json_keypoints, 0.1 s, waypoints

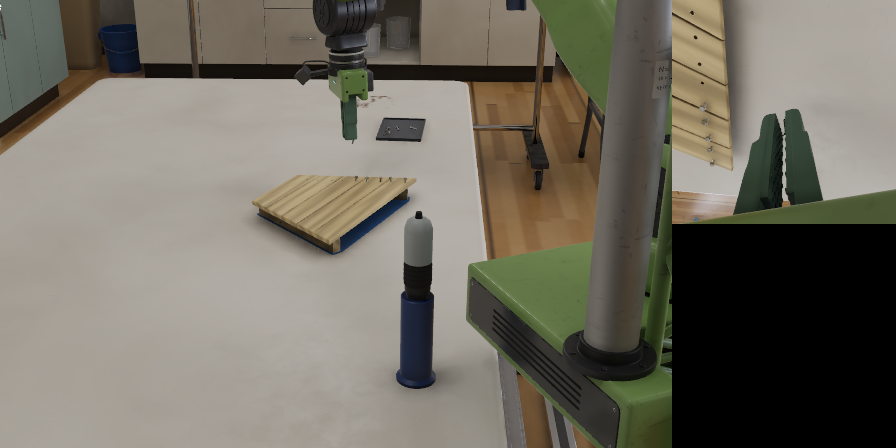R 833 125 838, -5 -1 -100, 99 -12 -5, 6. Base. Camera -717 714 1381, 86 -31 -39, -35 -94 -2
{"arm": {"points": [838.9, 126.4, 957.6, 819.9, 126.5, 838.5, 845.5, 123.4, 837.2]}, "base": [0.0, 0.0, 0.000]}

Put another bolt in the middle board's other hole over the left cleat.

{"arm": {"points": [783.7, 192.0, 945.9, 766.5, 166.2, 829.6, 786.1, 162.2, 829.3]}, "base": [-0.1, -0.1, 0.000]}
